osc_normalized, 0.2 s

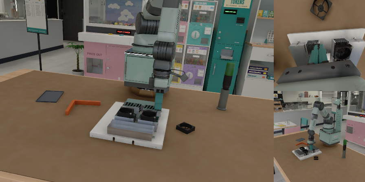R 376 94 81, 0 0 -100, 99 10 0, 6. Camera 1210 152 428, -93 -17 -33, -20 98 7

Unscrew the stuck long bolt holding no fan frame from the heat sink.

[0.000, 0.000, 0.006, 0.001, -0.002, 0.017, 1.00]
